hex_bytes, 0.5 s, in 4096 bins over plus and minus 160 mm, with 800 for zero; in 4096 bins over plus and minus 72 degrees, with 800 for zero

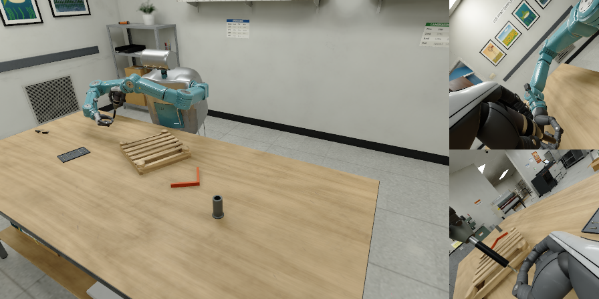R -686 653 1530, 98 20 1, -1 14 -99, 0, tips 18 40 105, 20 51 108, 6 45 63. L -640 528 1518, -35 93 11, 83 36 -43, 25, tips 15 -24 123, 24 -62 124, 5 -65 125. Base. Camera 761, -1 49 87, 100 2 0

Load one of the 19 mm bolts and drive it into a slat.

7FE7FC808800800800FFF8008008008107ED8038008008007E97E475C800800800E56800800800800800800800800800800800800
